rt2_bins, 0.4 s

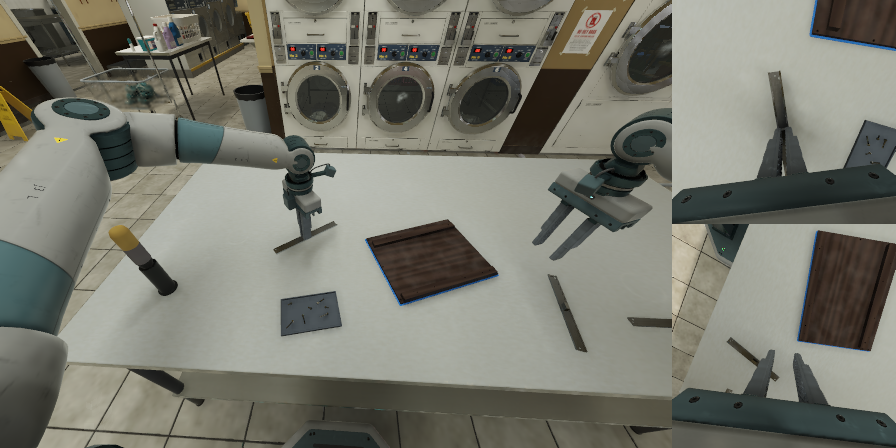R 524 -457 176, 0 0 -100, 94 35 0, 34. L 643 122 66, 0 1 -100, -80 -61 0, 7. Base. Camera 137 3 601, 72 4 -70, 5 -100 0

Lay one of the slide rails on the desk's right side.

0 128 128 128 128 128 128 187 117 79 133 127 128 44 254 128 128 128
